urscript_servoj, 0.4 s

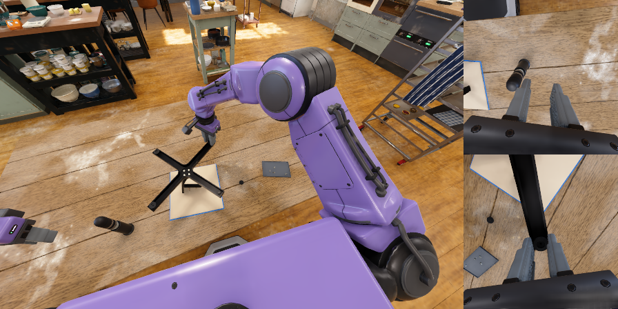R joints 128 -13 19 75 7 -61 93, 561 -42 223, 0 0 -100, 75 66 0, 23. L joints 125 118 69 131 -42 -138 57, 301 461 282, 0 -1 -100, 18 98 -1, 32. Torso joints 806. Base. Camera 119 -19 750, 54 -15 -83, -27 -96 0
servoj([2.2337, -0.2329, 0.3367, 1.3085, 0.1286, -1.0704, 1.6163]) # right
rq_move(192) # right
servoj([2.1885, 2.0629, 1.1977, 2.2830, -0.7407, -2.4130, 1.0030]) # left
rq_move(168) # left
set_torso([0.806])
set_base([0.000, 0.000, 0.0000])

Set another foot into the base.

servoj([2.2299, -0.2346, 0.3335, 1.3149, 0.1248, -1.0572, 1.6131]) # right
rq_move(255) # right
set_base([0.000, 0.000, 0.0001])
